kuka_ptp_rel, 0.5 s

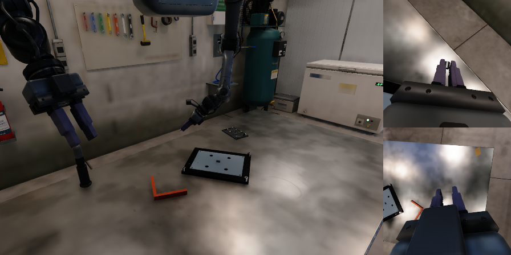R joints 8 75 -24 102 -46 -6 67, 486 -420 416, 47 28 -84, 52 -86 0, 26. L joints -35 20 -32 79 -48 -27 120, -100 54 110, -41 -58 -71, -82 57 0, 13. Torso joints 732. Base. Camera 939 -398 608, -82 40 -40, 44 90 -1

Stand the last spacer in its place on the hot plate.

R: PTP_REL {A1 -0.07, A2 0.06, A3 0.01, A4 0.08, A5 0.04, A6 0.01, A7 0.06}
L: PTP_REL {A1 6.92, A2 -1.71, A3 -15.73, A4 1.30, A5 18.49, A6 -20.09, A7 -13.76}
L: GRIP(0.0)
